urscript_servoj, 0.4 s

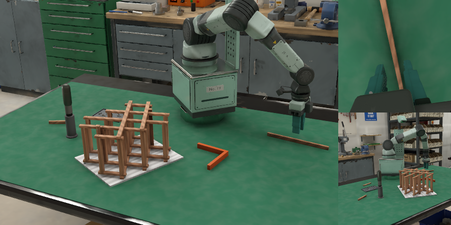R joints -90 64 42 103 -65 42 43, -244 383 61, -1 0 -100, 79 61 0, 30. Camera 739 1894 896, -27 -88 -40, -95 31 -3
servoj([-1.5679, 1.1150, 0.7390, 1.7997, -1.1390, 0.7280, 0.7429])
rq_move(175)

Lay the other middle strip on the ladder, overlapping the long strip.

servoj([-1.6085, 1.1728, 0.6849, 1.7756, -1.1881, 0.6794, 0.7839])
rq_move(189)
